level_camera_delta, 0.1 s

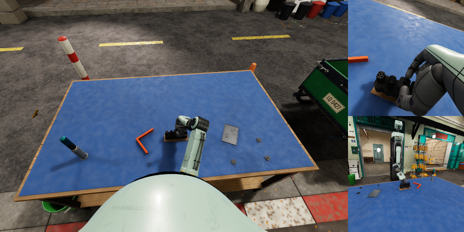R 18 810 501, -35 93 -10, -8 8 99, 11, tips 22 34 129, 24 75 130, 8 54 77, -14 51 68. Base. Camera 890, 0 79 61, 100 0 0

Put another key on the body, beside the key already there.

R500500500504500505489t499502498i501495498m500500500r500500500 B500500500
